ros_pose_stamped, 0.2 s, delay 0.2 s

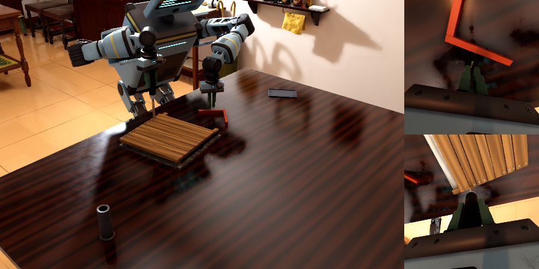R 464 -304 213, 1 0 -100, 17 -99 1, 29. L 492 12 28, 0 0 -100, -46 -89 0, 8. Base. Camera 1921 -1149 920, -69 53 -50, 61 79 0
right_pose: {position: {x: 0.4638, y: -0.3043, z: 0.2133}, orientation: {x: 0.996, y: 0.085, z: 0.005, w: 0.002}}
right_gripper: {position: 0.0292}
left_pose: {position: {x: 0.4916, y: 0.0122, z: 0.0284}, orientation: {x: -0.971, y: 0.238, z: 0.000, w: 0.001}}
left_gripper: {position: 0.0075}
base: {forward: 0.0000, left: 0.0000, turn_left: 0.000}

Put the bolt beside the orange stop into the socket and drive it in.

right_pose: {position: {x: 0.4639, y: -0.3044, z: 0.2080}, orientation: {x: 0.996, y: 0.086, z: 0.004, w: 0.002}}
right_gripper: {position: 0.0000}
left_pose: {position: {x: 0.4918, y: 0.0122, z: 0.0281}, orientation: {x: -0.971, y: 0.238, z: 0.000, w: 0.001}}
left_gripper: {position: 0.0088}
base: {forward: 0.0000, left: 0.0001, turn_left: 0.000}
